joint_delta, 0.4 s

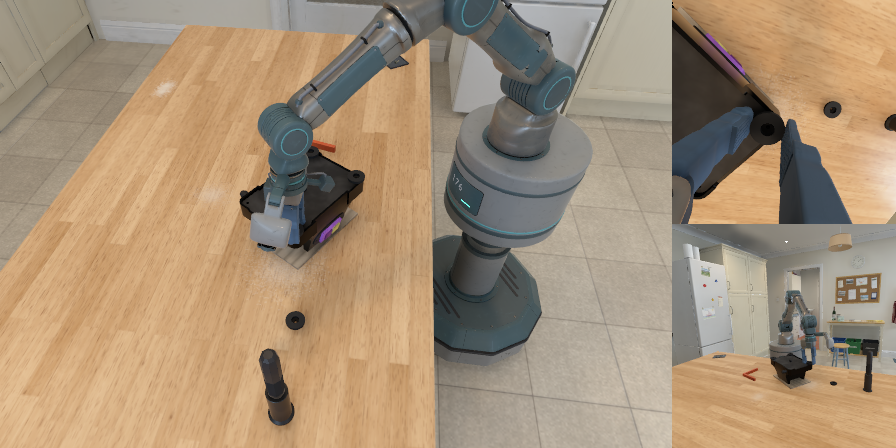R joints -9 44 75 4 57 37, 695 122 134, 5 7 -100, 51 86 9, 39. Torso joints 106. Base. Camera 847 727 858, -26 -62 -74, -92 38 0

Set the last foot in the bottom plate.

R500500501500499500515
